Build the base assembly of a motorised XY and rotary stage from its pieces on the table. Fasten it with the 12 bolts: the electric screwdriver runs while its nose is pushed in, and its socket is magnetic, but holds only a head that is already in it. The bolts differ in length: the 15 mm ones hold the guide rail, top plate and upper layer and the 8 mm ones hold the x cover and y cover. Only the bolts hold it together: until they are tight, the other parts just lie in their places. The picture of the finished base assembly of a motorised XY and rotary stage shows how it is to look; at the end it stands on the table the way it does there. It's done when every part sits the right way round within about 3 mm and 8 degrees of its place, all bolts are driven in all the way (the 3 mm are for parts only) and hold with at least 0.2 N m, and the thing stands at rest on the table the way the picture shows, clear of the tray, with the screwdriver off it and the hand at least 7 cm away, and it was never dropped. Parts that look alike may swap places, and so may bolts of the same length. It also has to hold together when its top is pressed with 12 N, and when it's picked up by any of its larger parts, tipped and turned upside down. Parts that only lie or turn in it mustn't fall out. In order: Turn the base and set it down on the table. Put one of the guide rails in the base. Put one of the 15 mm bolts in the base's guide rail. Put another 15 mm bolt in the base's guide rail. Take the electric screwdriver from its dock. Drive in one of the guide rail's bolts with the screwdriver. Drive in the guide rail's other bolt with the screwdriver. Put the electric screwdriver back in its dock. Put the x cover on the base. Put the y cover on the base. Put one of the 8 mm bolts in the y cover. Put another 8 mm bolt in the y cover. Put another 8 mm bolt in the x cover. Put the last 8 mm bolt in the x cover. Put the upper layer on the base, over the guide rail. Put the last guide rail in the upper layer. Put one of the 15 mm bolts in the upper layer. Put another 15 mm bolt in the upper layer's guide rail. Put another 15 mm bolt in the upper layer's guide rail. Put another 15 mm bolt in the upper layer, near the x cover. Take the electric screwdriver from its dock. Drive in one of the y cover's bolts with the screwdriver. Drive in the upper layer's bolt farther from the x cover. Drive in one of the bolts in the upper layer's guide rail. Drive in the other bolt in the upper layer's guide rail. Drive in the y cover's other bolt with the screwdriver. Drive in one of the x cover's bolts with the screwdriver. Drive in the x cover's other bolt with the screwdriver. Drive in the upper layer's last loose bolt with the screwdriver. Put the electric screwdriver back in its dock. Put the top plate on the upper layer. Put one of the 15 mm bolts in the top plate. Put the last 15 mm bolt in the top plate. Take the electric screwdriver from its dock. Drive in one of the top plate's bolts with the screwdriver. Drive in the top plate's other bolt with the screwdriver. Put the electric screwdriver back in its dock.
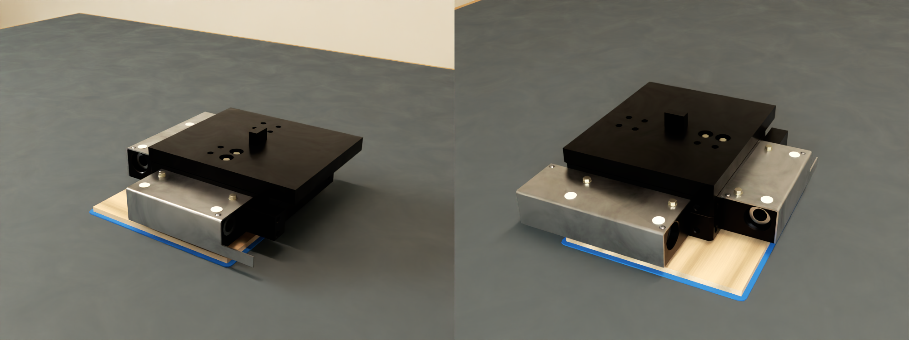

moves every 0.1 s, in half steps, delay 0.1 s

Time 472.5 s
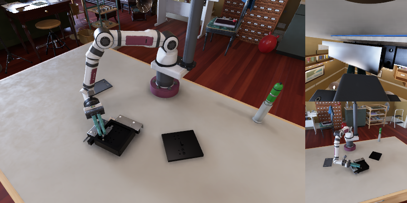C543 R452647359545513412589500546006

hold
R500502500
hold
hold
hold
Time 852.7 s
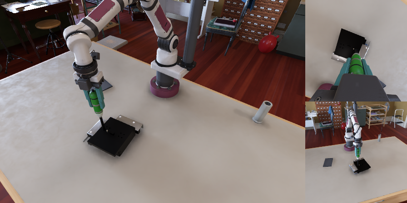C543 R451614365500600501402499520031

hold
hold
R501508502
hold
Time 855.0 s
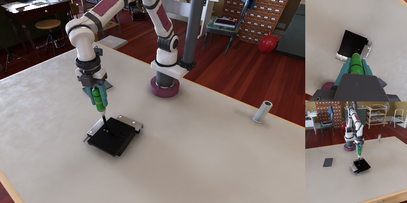C543 R454609364500600501402500520031

R501498502501500502500
hold
hold
hold
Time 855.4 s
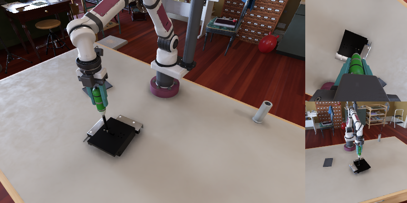C543 R454609364499600501402499520031

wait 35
R499500498
R499502498
hold
R500500500
hold
hold
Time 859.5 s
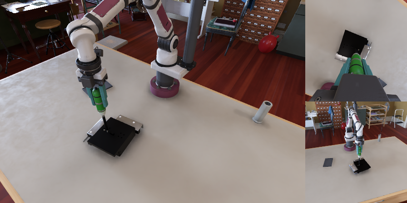C543 R454610364499600501402499520031

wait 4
R500500500
R500504500
R500506500
R500506500
R500506500
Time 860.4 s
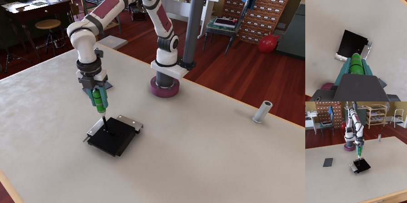C543 R454611364499600501402499520031

R500504500
R500504500
R500506500
R500508500
hold
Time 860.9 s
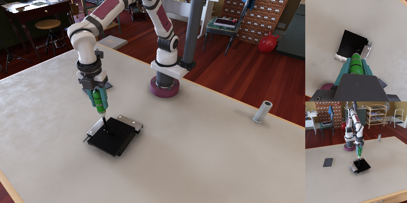C543 R454611364499600501402499520031

R500506500
R500508500
hold
hold
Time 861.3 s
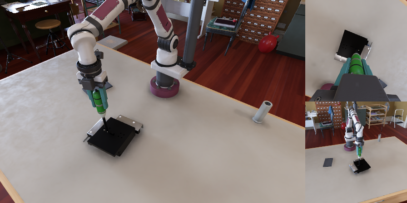C543 R454612364499600501402499520031

hold
R501508502
hold
hold
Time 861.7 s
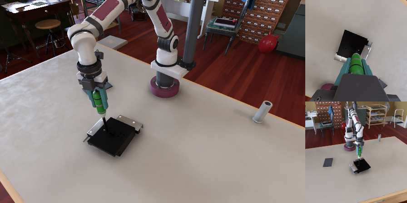C543 R454612364499600501402499520031

R500506500
hold
R500508500
hold
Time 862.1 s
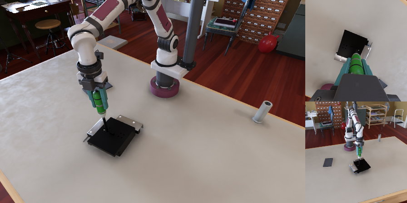C543 R454612364499600501402499520031

hold
hold
R500508500
hold
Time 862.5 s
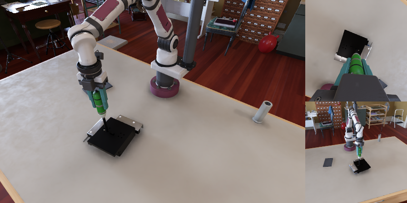C543 R454612364499600501402499520031

hold
R501508502
hold
hold
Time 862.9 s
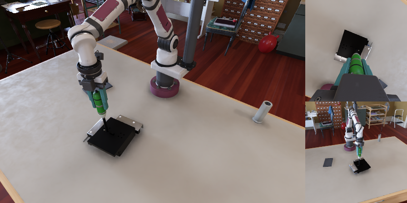C543 R454613364499600501402499520031

R500508500
hold
hold
R500508500
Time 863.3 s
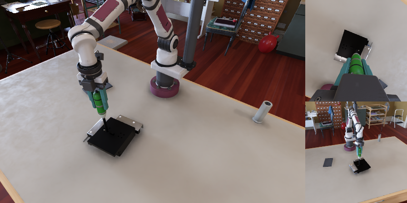C543 R454613364499600501402499521031

hold
R500508500
hold
R501510502
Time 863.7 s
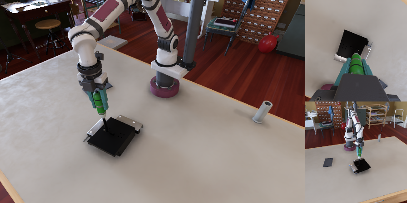C543 R454613364499600501402499521031

hold
hold
R500506500
R500508500
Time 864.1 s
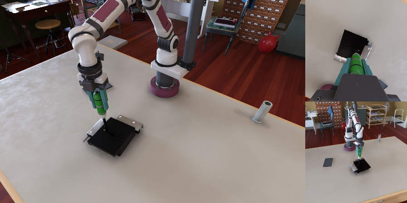C543 R454613364499600501402499521031

hold
hold
hold
hold
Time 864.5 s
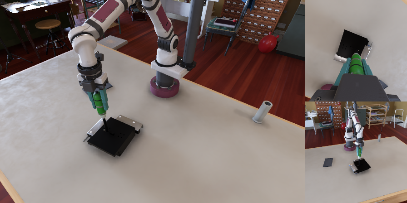C543 R454613364499600501402499521031

hold
R500508500
hold
hold
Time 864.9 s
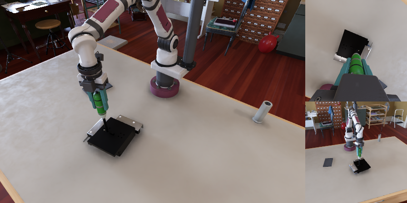C543 R454614364499600501402499520031

R501508502
hold
hold
hold
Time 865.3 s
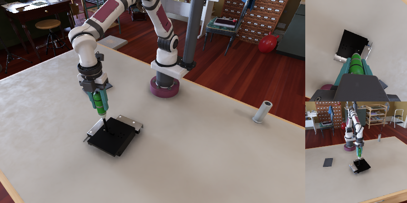C543 R454614364499600501402499520031

hold
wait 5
R500506500
R500496500
R502482499
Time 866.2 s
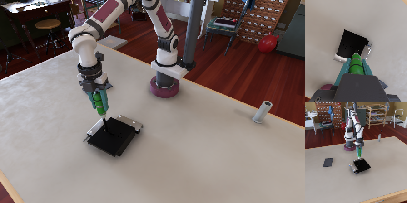C543 R454613364499600501402499520031

R503474497500498500500
R509468495500496500500
R530474482500488500500
R556484470500476500500
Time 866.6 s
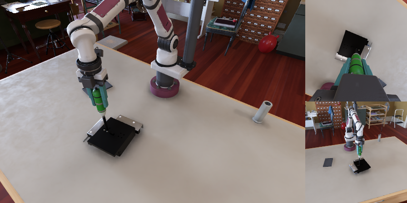C543 R456608363499600501402499518031

R578490461500466500500
R591490457499462498500
R601490461499460498500
R604490464499460498500
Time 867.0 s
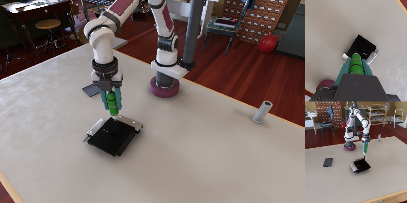C543 R476606353498600501401498489031

R606488470499460498500
R608486475499460498500
R607488482499460498500
R608490484499462498500
